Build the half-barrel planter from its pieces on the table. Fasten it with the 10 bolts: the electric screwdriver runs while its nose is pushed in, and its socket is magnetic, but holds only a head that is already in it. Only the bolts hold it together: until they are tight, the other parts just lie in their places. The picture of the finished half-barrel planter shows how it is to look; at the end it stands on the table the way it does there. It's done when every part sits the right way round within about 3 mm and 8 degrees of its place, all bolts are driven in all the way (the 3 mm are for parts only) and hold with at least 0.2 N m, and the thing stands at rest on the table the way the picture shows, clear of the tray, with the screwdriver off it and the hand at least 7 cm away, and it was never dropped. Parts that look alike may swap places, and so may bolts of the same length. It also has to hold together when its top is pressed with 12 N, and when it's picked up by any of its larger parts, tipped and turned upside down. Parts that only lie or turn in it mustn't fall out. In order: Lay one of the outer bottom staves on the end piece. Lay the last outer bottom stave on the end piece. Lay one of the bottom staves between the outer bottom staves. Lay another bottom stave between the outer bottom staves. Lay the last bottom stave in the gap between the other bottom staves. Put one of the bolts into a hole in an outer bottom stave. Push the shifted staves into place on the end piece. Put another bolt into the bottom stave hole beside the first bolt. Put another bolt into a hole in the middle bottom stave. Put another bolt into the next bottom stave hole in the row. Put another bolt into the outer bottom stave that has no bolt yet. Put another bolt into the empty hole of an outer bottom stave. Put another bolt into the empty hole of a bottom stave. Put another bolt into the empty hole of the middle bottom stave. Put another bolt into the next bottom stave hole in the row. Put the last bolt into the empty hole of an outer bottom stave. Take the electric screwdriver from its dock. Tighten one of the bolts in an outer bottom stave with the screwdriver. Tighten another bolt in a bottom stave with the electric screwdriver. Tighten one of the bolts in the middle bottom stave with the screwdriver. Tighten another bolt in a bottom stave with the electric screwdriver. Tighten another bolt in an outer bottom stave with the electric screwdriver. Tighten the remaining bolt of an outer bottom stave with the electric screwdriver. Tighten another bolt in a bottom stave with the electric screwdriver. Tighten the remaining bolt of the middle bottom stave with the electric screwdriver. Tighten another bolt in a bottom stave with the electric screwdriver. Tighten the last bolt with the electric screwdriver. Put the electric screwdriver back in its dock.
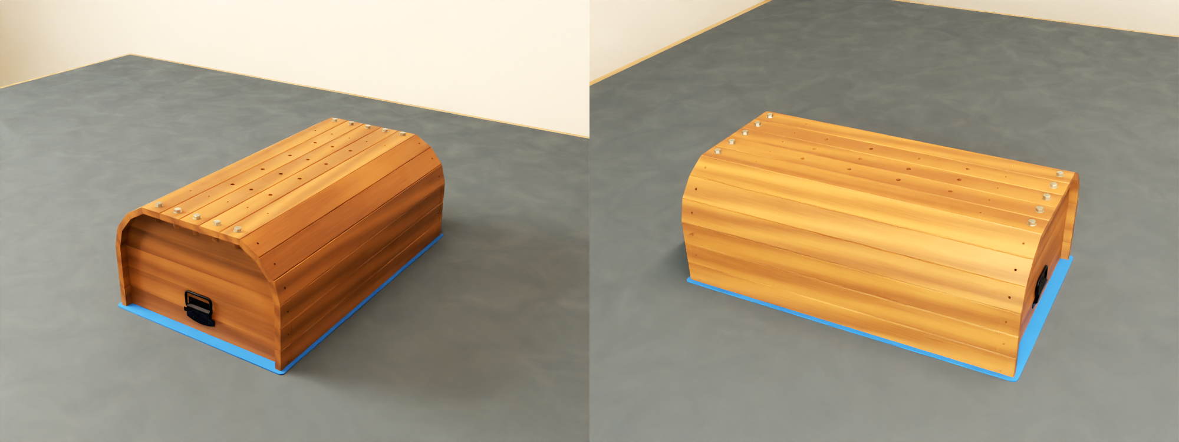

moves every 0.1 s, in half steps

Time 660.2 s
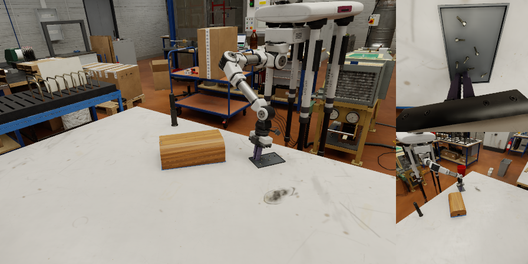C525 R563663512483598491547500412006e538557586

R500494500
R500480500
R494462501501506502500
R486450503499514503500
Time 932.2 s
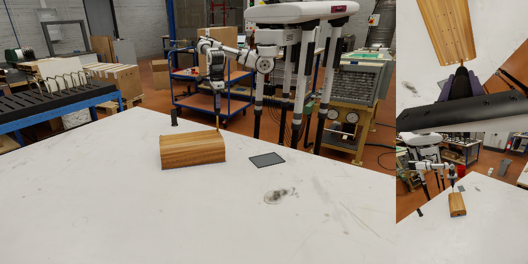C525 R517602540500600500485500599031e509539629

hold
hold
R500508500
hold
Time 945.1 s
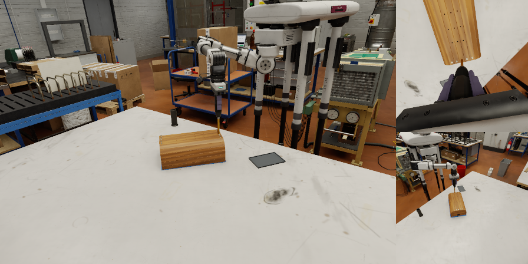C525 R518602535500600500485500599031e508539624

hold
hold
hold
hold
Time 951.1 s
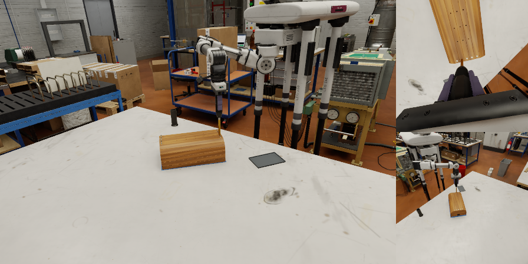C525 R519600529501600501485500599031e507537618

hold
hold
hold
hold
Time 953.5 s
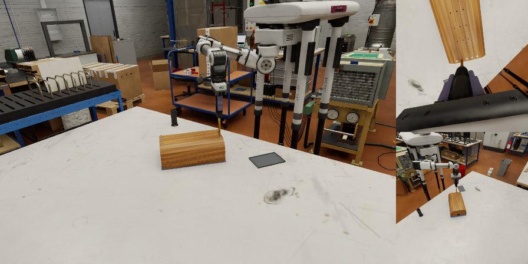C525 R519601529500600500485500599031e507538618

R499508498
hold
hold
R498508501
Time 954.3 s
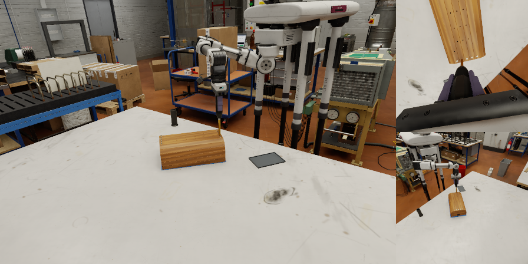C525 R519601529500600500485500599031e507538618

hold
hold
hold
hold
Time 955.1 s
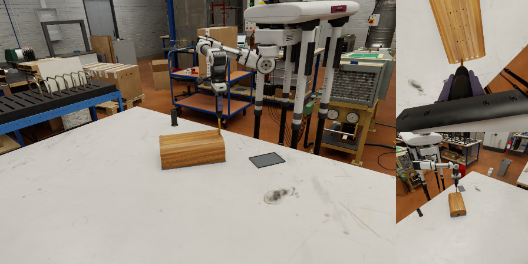C525 R519601529500600500485500599031e507538618

hold
hold
hold
R497508499
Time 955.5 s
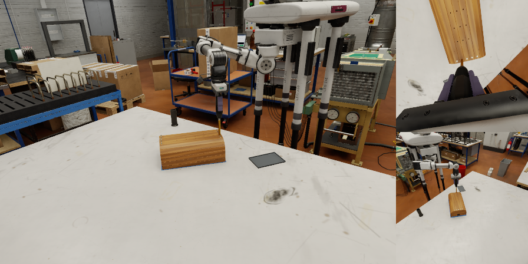C525 R519601529500600500485500599031e507538618

hold
hold
R500508500499500503500
hold
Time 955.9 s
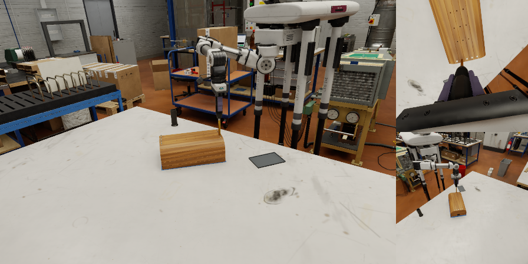C525 R519602529500600500485500599031e507538618

hold
hold
hold
hold
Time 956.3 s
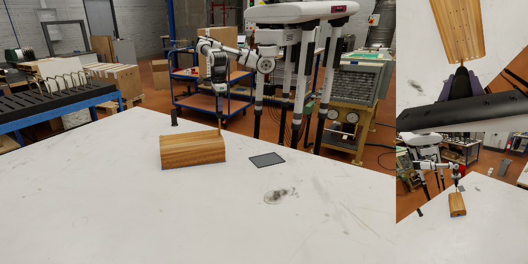C525 R519602529500600500485500599031e507538618

hold
R497508499
hold
hold
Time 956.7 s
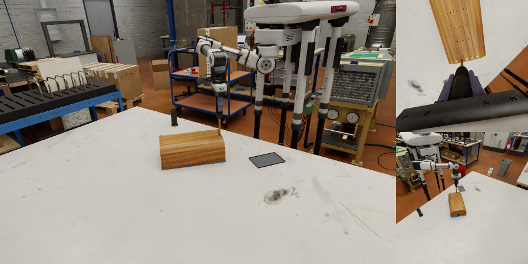C525 R519602529500600500485500599031e507538618

hold
hold
hold
hold
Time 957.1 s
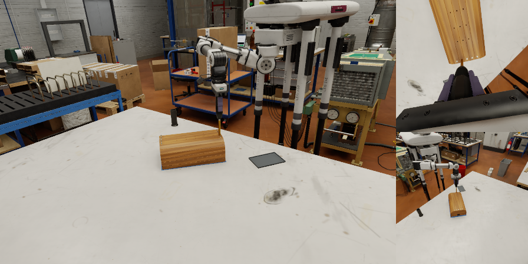C525 R519602529500600500485500599031e507538618

R497508499
hold
hold
hold
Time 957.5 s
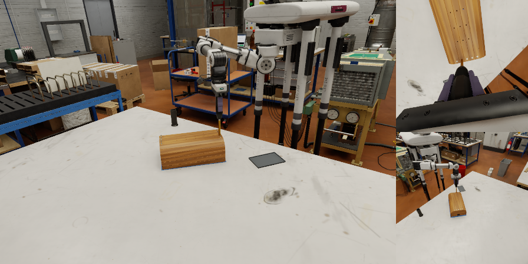C525 R519602529500600500485500599031e507538618

hold
hold
hold
hold
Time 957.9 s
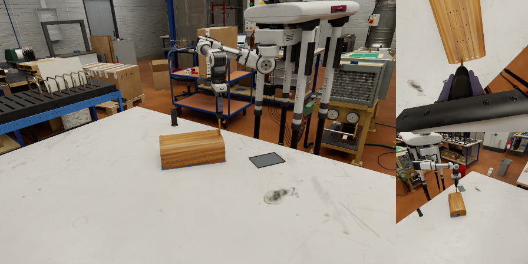C525 R519602529500600500485500599031e507538618

hold
hold
hold
hold
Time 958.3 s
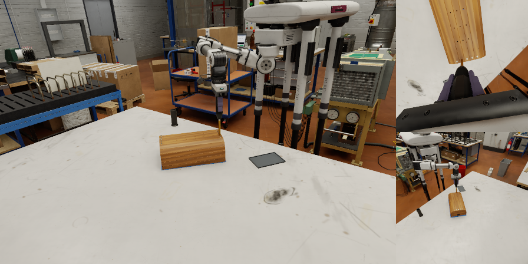C525 R519602529500600500485500599030e507538618

hold
hold
hold
hold
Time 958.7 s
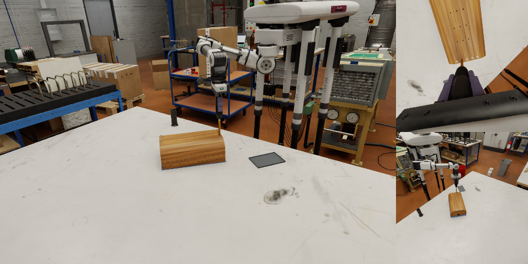C525 R519602529500600500485500599031e507538618

hold
hold
hold
hold
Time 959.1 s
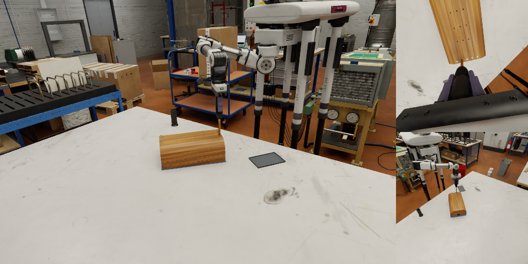C525 R519602529500600500485500599031e507538618

hold
hold
hold
hold
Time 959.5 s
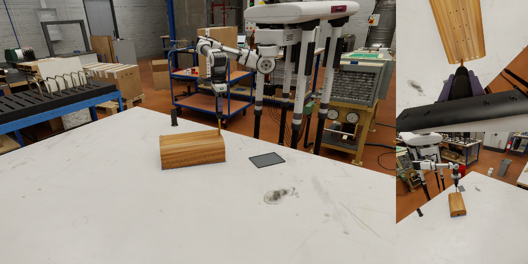C525 R519602529500600500485500599031e507538618

hold
hold
hold
hold
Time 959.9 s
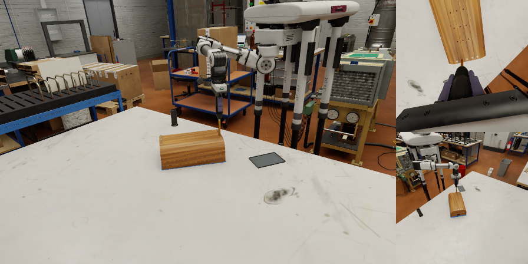C525 R519602529500600500485500599031e507538618

R498498501
R498486501
R498478496
R499472489
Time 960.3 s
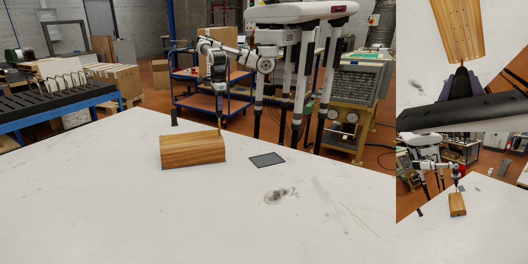C525 R518600529500600500486500599031e507537618

R502478481
R502492472
R501502475
R502506486
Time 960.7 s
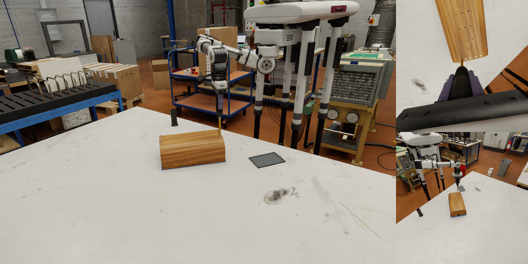C525 R519598524499600500485500599031e507536614

R500506496
R500504500
R500504500
R500504500
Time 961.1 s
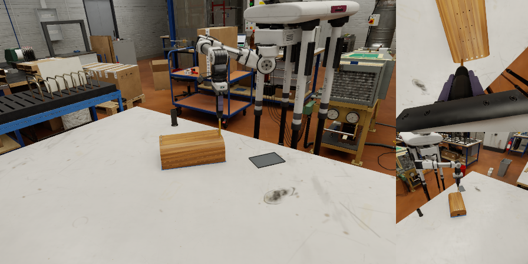C525 R519599524499600500485500599031e507536613

hold
R501506502
hold
hold
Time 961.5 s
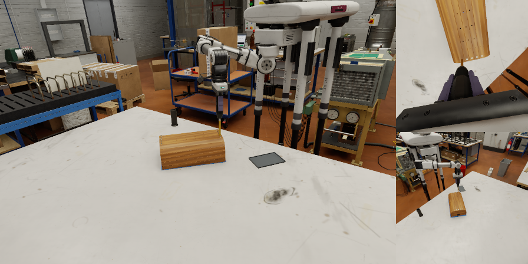C525 R519599524499600500485500599031e507536613

hold
hold
hold
hold
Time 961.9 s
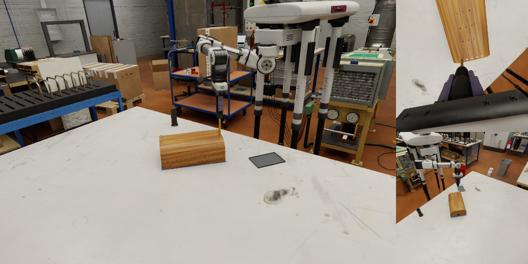C525 R519599524499600500485500599031e507537613

hold
hold
hold
R502508499
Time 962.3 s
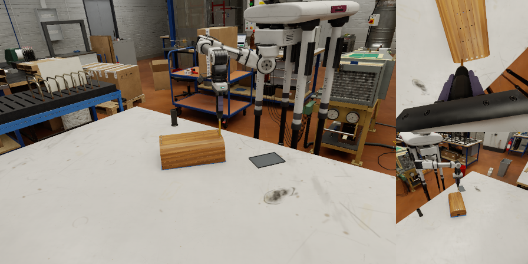C525 R519599524499600500485500599031e507537613

R502510499
R502510499e495514498
R500510500
R500510500
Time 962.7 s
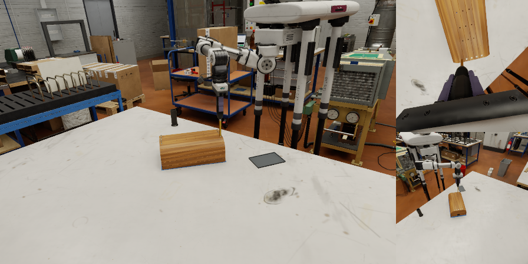C525 R519600524499600501485499599031e506538613

hold
hold
R496506497498500501500
R498502501
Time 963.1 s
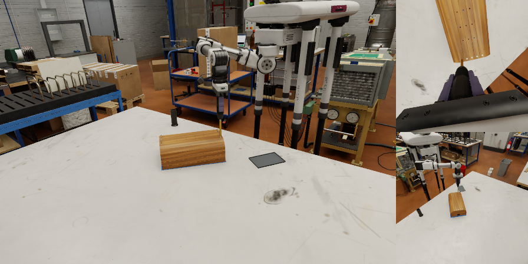C525 R519600524499600500485500599031e506538613

R500496500
R500496500
hold
hold
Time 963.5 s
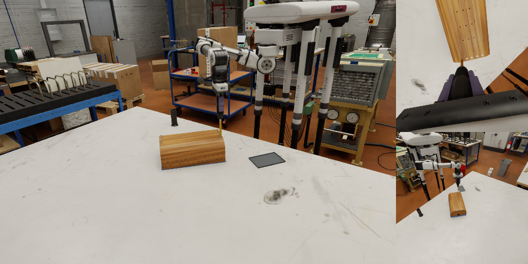C525 R520600524500600500485500599031e506538613

R500498500
hold
R500500500
hold
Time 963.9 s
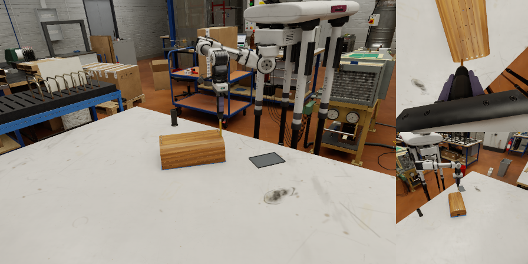C525 R520600524500600500485500599031e506538613

hold
hold
hold
hold
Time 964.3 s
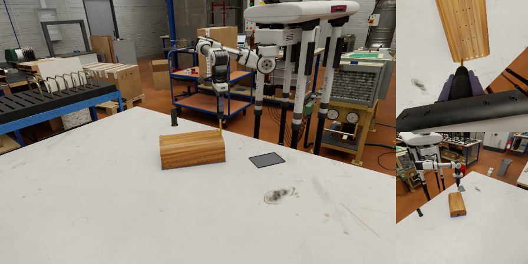C525 R520600524500600500485500599031e506538613

hold
hold
hold
hold
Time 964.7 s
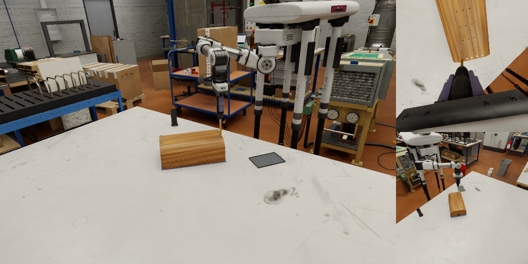C525 R520600524500600500485500599031e506538613

hold
hold
R500504500
R500506500
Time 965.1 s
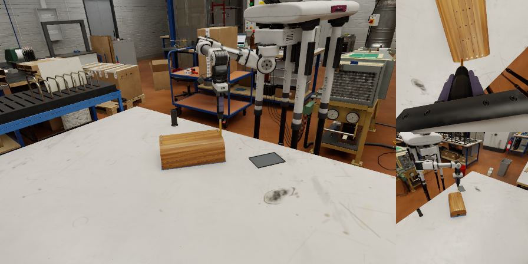C525 R520600524500600500485500599031e506538613

R500510500
R498512501
hold
R500508500
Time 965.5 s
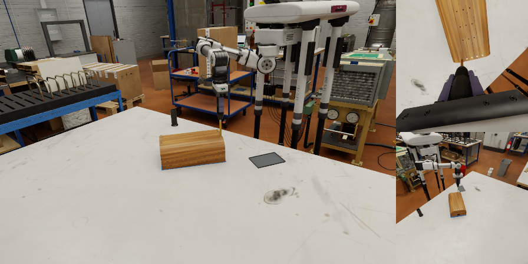C525 R520601524500600500485500599031e506538613

R500508500
hold
hold
hold
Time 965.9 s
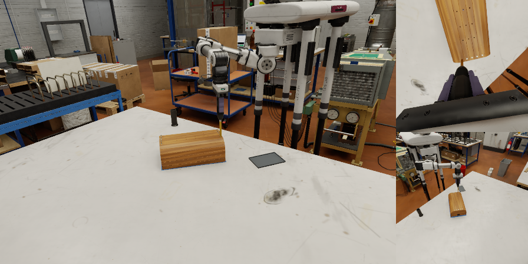C525 R520601524500600500485500599031e506538613

hold
R500508500
hold
hold
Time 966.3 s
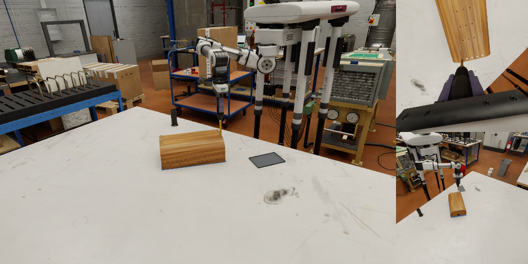C525 R520601524499600500485500599031e506538613

hold
hold
hold
hold
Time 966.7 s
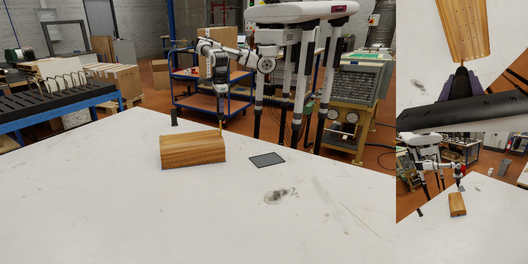C525 R520601524499600500485500599031e506538613

hold
hold
hold
hold
